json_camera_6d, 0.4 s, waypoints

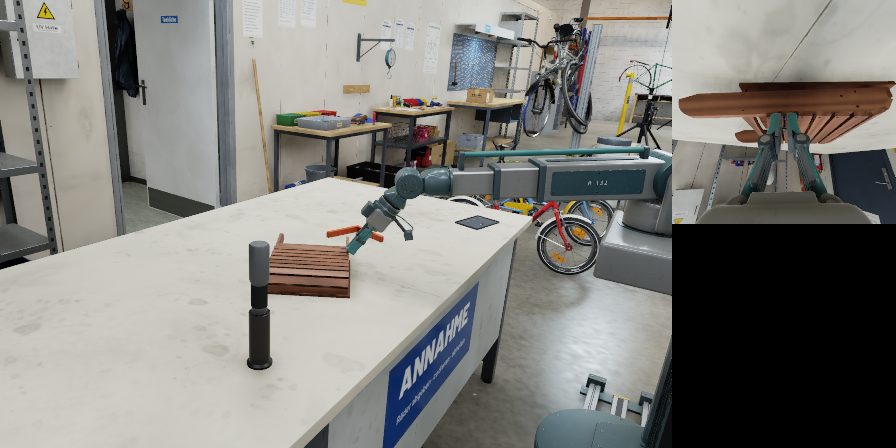R 46 62 1315, -61 73 30, -4 35 -93, 6. Base. Camera 540, 4 -95 -31
{"arm": {"position": [0.046, 0.062, 1.315], "rotation": [0.790, 0.584, 0.186, -0.042, 0.353, -0.935], "gripper": 0.006}, "base": [0.000, 0.000, 0.000]}

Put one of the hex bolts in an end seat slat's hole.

{"arm": {"position": [0.047, 0.064, 1.316], "rotation": [0.790, 0.584, 0.186, -0.041, 0.354, -0.934], "gripper": 0.004}, "base": [0.000, 0.000, 0.000]}
